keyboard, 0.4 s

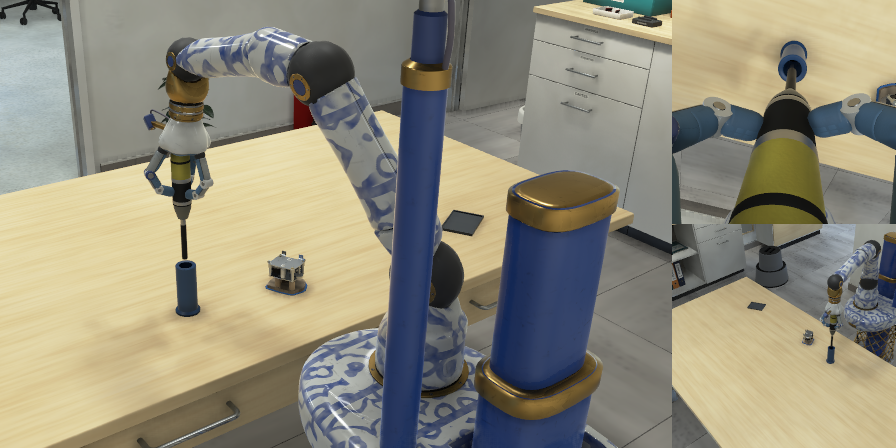R -261 636 1430, -8 100 -1, 91 8 40, 29, tips 0 -23 132, 23 12 132, -16 9 132. Base. Camera 884, 1 43 90, 100 -3 0

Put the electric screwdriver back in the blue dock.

> f54 x15
